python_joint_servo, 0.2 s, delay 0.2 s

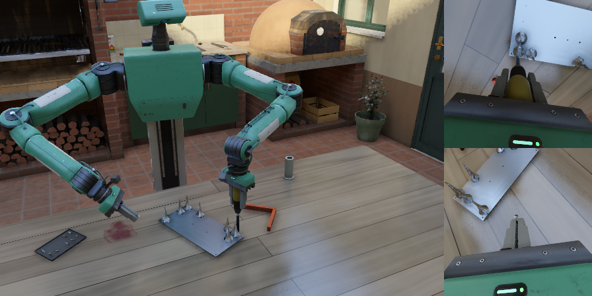R joints 69 55 -95 98 -68 35 126, 594 -190 860, 18 69 -70, 97 -25 -1, 2. L joints 82 31 -95 82 84 -79 -6, 665 166 901, 0 -1 -100, -84 -54 0, 34. Torso joints 670. Base. Camera 1768 -149 1637, -88 21 -42, 24 97 -2
right.servo_j([1.209, 0.961, -1.661, 1.702, -1.180, 0.608, 2.194])
right.gripper.move(0.002)
left.servo_j([1.430, 0.548, -1.659, 1.435, 1.473, -1.381, -0.103])
left.gripper.move(0.034)
torso.move(0.670)
base.move(0.000, 0.000, 0.000)

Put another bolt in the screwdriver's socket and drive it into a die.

right.servo_j([1.209, 0.960, -1.661, 1.701, -1.180, 0.609, 2.193])
right.gripper.move(0.000)
left.servo_j([1.423, 0.550, -1.662, 1.434, 1.468, -1.370, -0.115])
left.gripper.move(0.000)
